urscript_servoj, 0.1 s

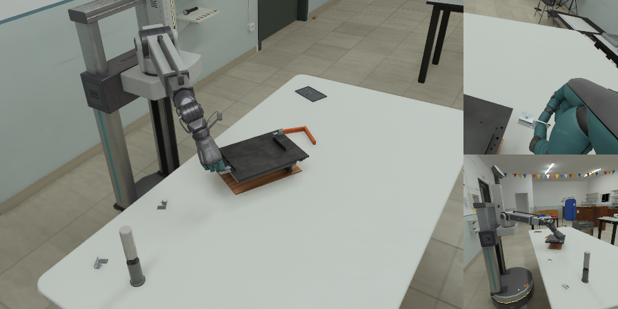R joints 36 82 69 14 -50 5, 608 -318 139, 11 30 -95, 76 -64 -11, 0, tips 18 40 103, 20 52 102, 6 33 75, -8 29 69, -17 31 61. Torso joints 675. Base. Camera 1415 -1345 1103, -49 66 -57, 82 57 -4
servoj([0.6200, 1.4284, 0.069, 0.2517, -0.8764, 0.0895])
rq_move(255)
set_thumb([0.018, 0.040, 0.103])
set_index([0.020, 0.052, 0.102])
set_middle([0.006, 0.033, 0.075])
set_ring([-0.008, 0.029, 0.069])
set_little([-0.017, 0.031, 0.061])
set_torso([0.675])
set_base([0.000, 0.000, 0.0000])

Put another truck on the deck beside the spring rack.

servoj([0.5541, 1.4341, 0.068, 0.2365, -0.8874, 0.1397])
set_thumb([0.018, 0.042, 0.102])
set_index([0.021, 0.050, 0.101])
set_middle([0.006, 0.033, 0.076])
set_ring([-0.008, 0.029, 0.067])
set_little([-0.016, 0.031, 0.061])
